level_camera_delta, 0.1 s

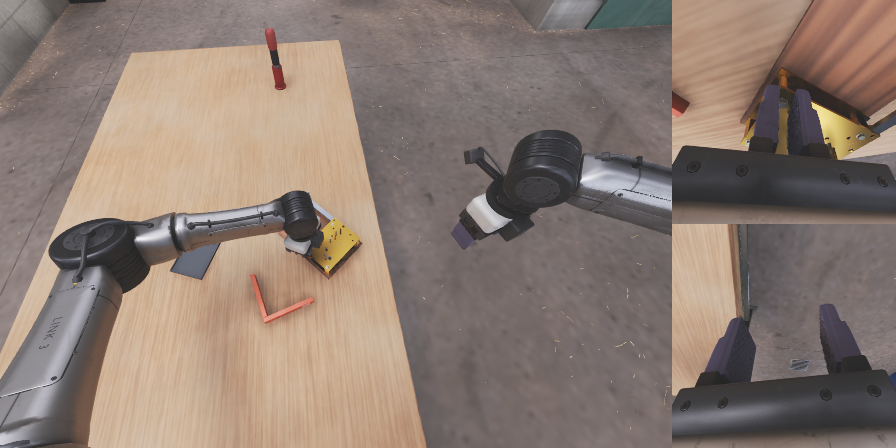R 261 436 217, 0 100 0, 90 0 43, 60. L -79 647 276, 0 100 0, 37 0 93, 12. Base. Head 2 62. Camera 706, 0 88 47, 100 0 0

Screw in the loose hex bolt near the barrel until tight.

R500499500500500500500 L499501500500446500500 B500500500 E499500
